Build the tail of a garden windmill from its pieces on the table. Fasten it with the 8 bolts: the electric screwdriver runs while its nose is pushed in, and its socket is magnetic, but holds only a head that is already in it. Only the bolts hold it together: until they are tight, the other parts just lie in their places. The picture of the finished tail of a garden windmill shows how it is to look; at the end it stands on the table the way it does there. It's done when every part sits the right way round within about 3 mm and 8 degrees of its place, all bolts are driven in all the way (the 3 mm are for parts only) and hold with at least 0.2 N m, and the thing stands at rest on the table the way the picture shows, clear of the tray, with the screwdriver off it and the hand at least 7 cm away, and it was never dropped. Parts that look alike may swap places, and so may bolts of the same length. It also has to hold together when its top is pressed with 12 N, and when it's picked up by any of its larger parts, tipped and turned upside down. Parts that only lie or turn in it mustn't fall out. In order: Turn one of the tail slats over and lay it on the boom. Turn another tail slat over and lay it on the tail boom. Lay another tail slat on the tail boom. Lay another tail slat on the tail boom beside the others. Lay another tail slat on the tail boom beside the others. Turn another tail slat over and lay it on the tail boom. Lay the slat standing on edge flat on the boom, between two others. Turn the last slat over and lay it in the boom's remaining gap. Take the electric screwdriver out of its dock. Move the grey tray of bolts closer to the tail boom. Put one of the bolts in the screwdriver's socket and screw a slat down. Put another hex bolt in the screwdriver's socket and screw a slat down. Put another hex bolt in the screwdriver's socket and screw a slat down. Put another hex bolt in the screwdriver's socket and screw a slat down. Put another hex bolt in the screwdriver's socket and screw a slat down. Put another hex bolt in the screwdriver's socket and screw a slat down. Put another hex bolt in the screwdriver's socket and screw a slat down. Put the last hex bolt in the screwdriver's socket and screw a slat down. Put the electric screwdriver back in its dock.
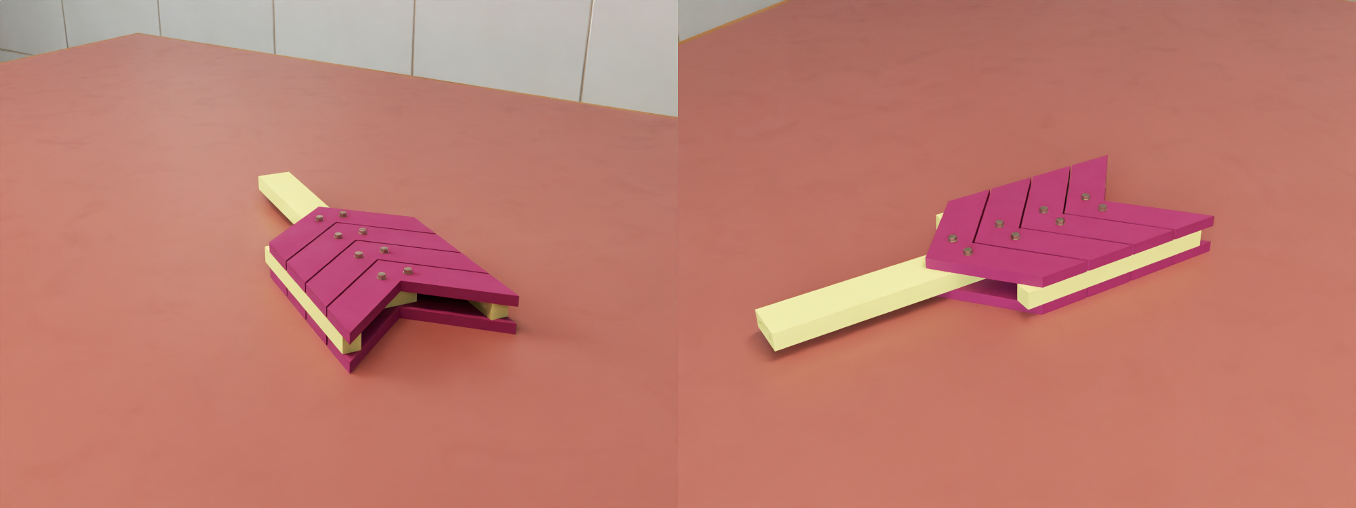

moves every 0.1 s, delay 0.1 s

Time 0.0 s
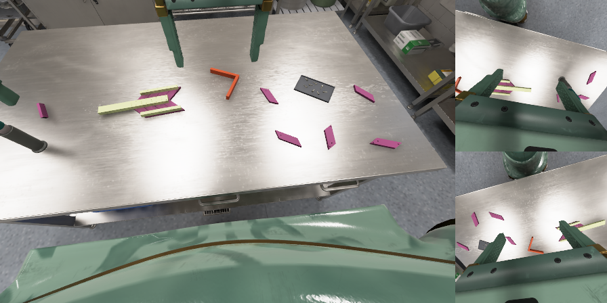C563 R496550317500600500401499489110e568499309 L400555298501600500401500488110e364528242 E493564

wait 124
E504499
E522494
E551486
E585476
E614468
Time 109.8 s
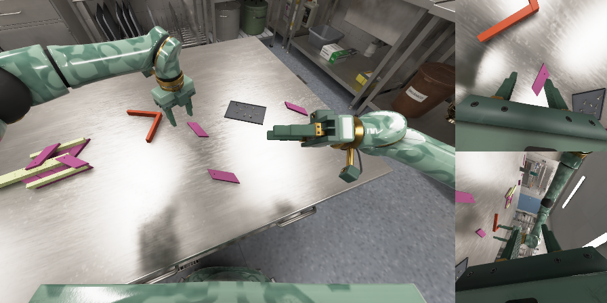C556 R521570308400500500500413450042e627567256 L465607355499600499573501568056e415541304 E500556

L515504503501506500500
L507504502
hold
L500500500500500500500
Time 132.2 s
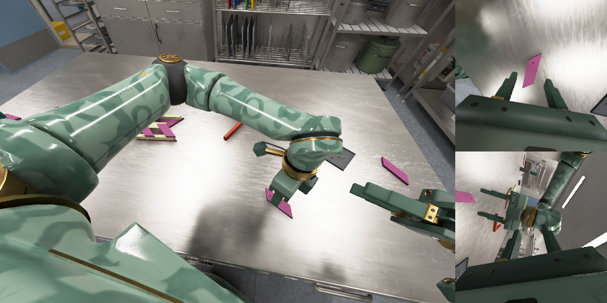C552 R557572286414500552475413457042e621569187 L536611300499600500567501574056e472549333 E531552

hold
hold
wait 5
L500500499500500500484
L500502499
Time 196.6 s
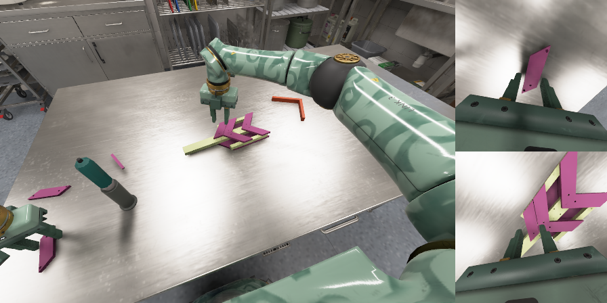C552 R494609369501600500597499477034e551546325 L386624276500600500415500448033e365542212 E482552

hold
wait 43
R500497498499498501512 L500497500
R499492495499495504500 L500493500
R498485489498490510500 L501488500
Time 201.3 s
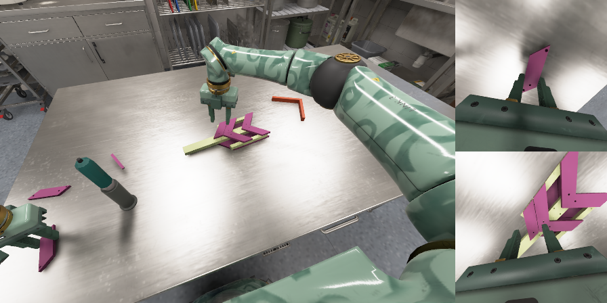C552 R494608368499600499598500479046e551546325 L386624276500600500415500448027e365541212 E482552

R496476481497484517500 L503481500500499499500
R494467475497479522500 L507474500499496497500
R494460471498475526500 L513468501498492495500
R494457469500473529500 L521466502497486492500
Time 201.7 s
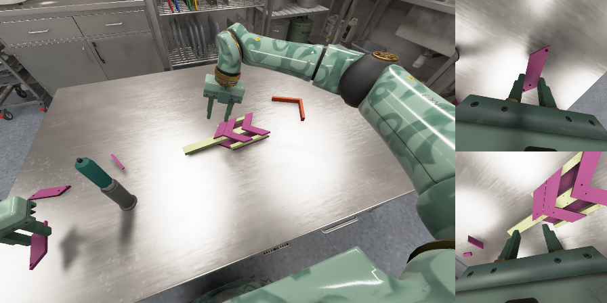C552 R491597360474596492596527505046e565545326 L388614276503600500417503444027e365540210 E482552

R494456468503474532500 L529464503495480488500
R494455467505475533500 L534462503493477486500
R495455468508477534500 L536460503492475486500
R495454469510479535500 L536458503491474486500
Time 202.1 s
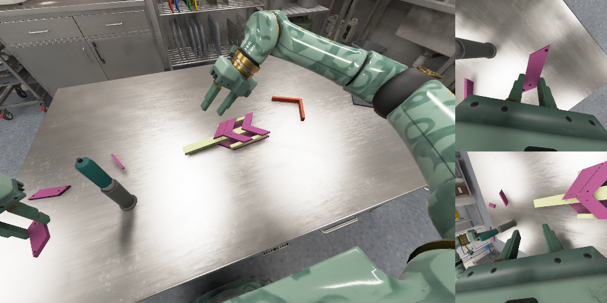C552 R488577346437576481565564541046e582549322 L401598277521598496439509421027e365537212 E482552

R495451468513481536500 L535458502489475486500
R495448467515483538500 L535457503487474486500e501490512
R496449469516487537500 L536459504484473486500
R497453472516491535500 L536460504482472486500
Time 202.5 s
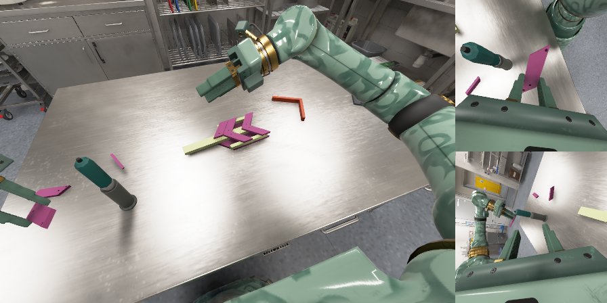C552 R486555332412540473512573568046e593558315 L416579278542590491476502403027e366533216 E482552

R496456472515493533500 L537459505479471486500
R494465475512495527500 L537460505476470486500
R490477482508498519500 L537462507473470486500
R488487488504499511500 L536463508471470486500
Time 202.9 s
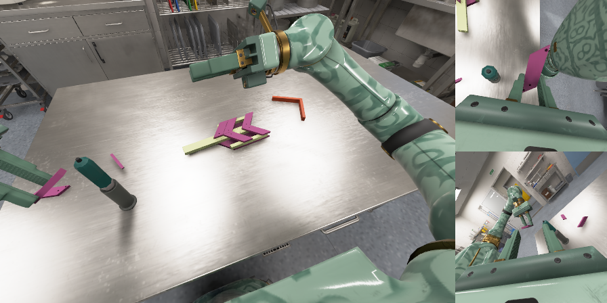C552 R484538321405506470478554581046e594569311 L432561280563576487517469406027e367530222 E482552

R490494493 L534465509468470487500e504494513
R493498496 L532466510466471488500
R498499498500500501500 L531466510465473488500
L528467512463474489500
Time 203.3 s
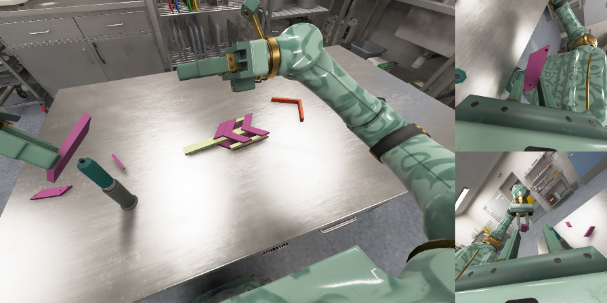C551 R480538319405501469474550582046e590572311 L447547285581557486542426447027e368529230 E482552

L524466514461475489500e504493510
R500499499e499502503 L522467514461476489500
L522469515460478490500e504492508
Re500501501 L520473518458479490500
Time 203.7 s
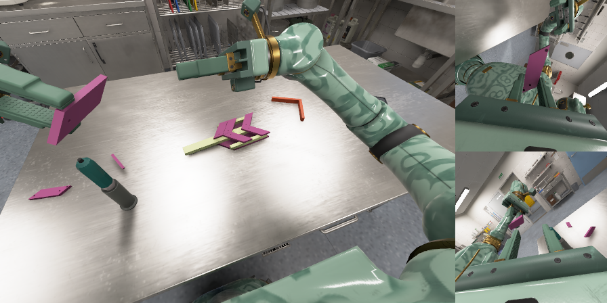C552 R480537319405500469473550582046e590572311 L457532290593536490537408513027e370526234 E482552

L518476519458480489500e504491508
L515483521457481489500
L513489523457483489500
L512496522457484488500
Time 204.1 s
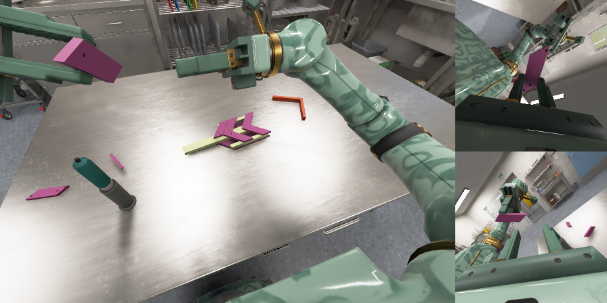C552 R480536318405500469473550582046e591572311 L465521298598518500512434574027e372521237 E482552

L511503523457484488500
L508509524458485488500e503498506
L506513525458486487500
L505515524460487487500
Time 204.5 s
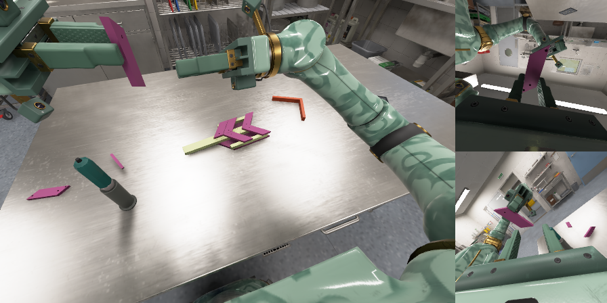C552 R480536319405500469473550582046e590572311 L470523309599505515486494599027e374521241 E482552

L504516522463489488500
L503514518470491490500
L502510512480494492500
L501506506489496496500
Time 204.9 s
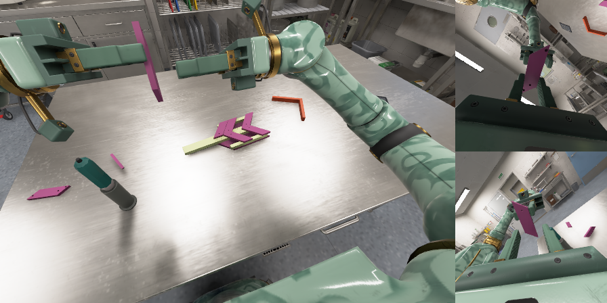C552 R480536319405500469473550582046e590572311 L471530318596500528475546585027e375522244 E482552

hold
hold
hold
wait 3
R500499499500500500492
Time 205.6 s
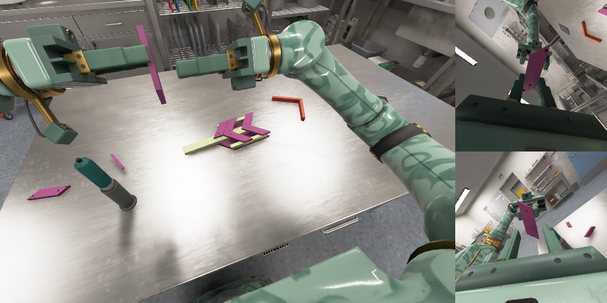C552 R480536319405500469473550582046e590572311 L472531319595499531474551582027e375523245 E482552

R499499499 L501500499
R497499498
R495499497500501500500
R492499496
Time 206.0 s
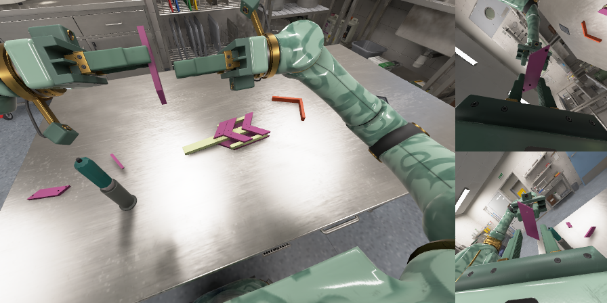C552 R479536318405500469473550582038e590572311 L472531319595499531474551582027e375523245 E482552

R490500495500501499500
R489500495
R490499495
R492499496
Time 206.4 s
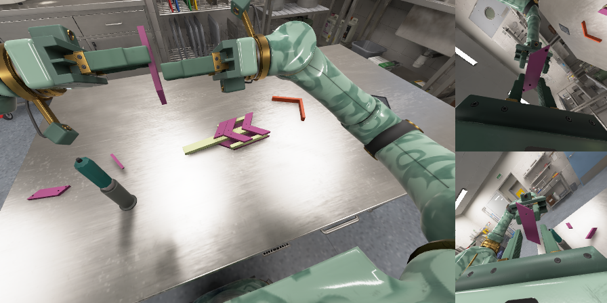C552 R475536316404501470475550583038e588571313 L472531319595499531474551582027e375523245 E482552

R495499498
R498500499
hold
R500500499500500500462
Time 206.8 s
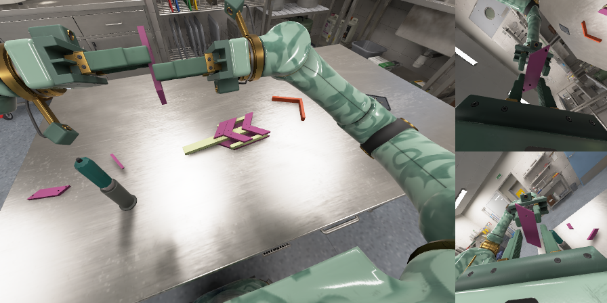C552 R473536316404501470475550583038e586571314 L472531319595499531474551582027e375523245 E482552

hold
hold
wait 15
L500499499500500499515
hold
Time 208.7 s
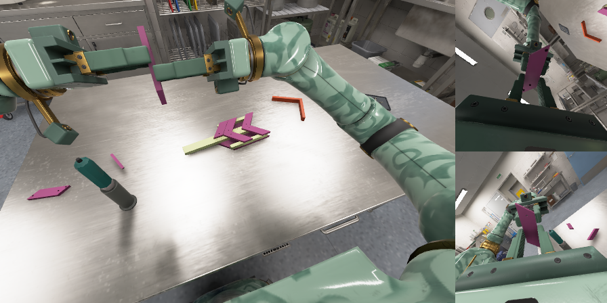C552 R473536316404501470475550583026e586571314 L472531319595500531474551582027e375523245 E482552

hold
hold
L499500499
R501499500 L496500498
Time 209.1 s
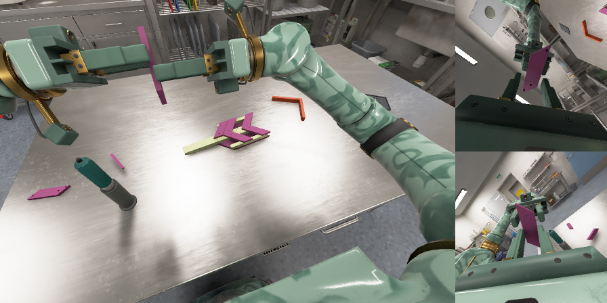C552 R473536316404501471475550583026e586571314 L472531319595499531474551582042e375523245 E482552

R502500501 L492500497
R506504503501500498500 L487499495
R509509506501500494500 L482499493
R512519510502500488500 L474499490
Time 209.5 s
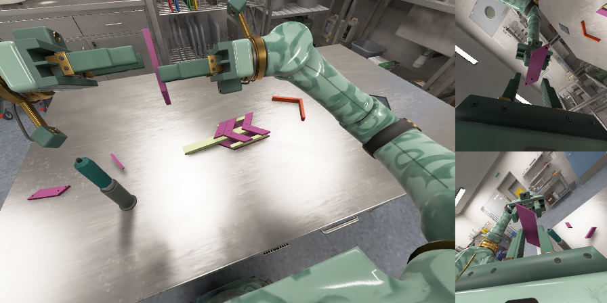C552 R474538317404503471476551583026e587571313 L467531317595499531474551582042e374523242 E482552

R513531513504500481500 L468501489502501502488
R513542517505501475500 L467504491507501506500
R514549521506502471500 L470509495514501511500
R516550522506502469500 L478516502523503517500e499498495
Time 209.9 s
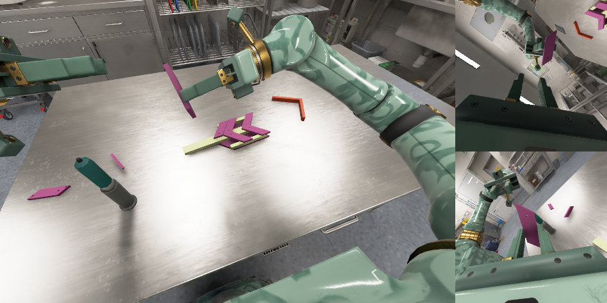C552 R480553324410534472493551586026e592563314 L453532313595502530472543586030e370524233 E482552

R517550522507502468500 L484522508530504522500
R518552523508502466500 L489524511533506525500
R518552524508503466500 L490524511533508525500
R518548524508504468500 L490525512534510525500
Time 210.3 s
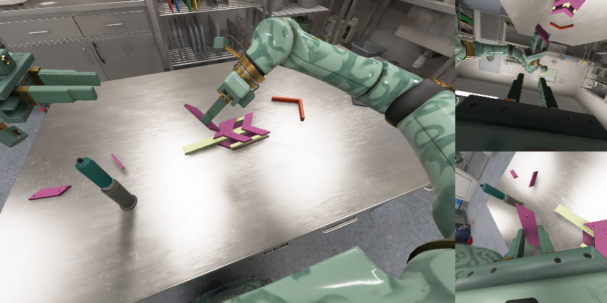C552 R487577334437575480518539590026e589553319 L446542317594520528473490596030e370524233 E482552

R518546523508504469500 L490526513535512526500
R517545523509504469500 L489526513535514527500e506497514
R516542522509503471500 L489526513534517527500
R516537521507502476500 L489526512533519526500
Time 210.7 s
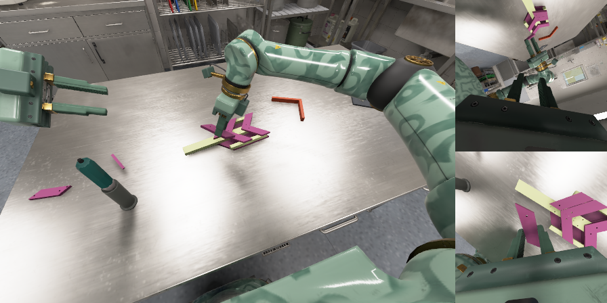C552 R495599345477597493537515592026e578546323 L441555323587542526507437578030e372526239 E482552

R514534519506502482500 L489526512531521525500
R510527517504501490500 L489525512529522524500
R507520513502500496500 L490524511527524523500
R504512507501500499500 L491524511527526523500
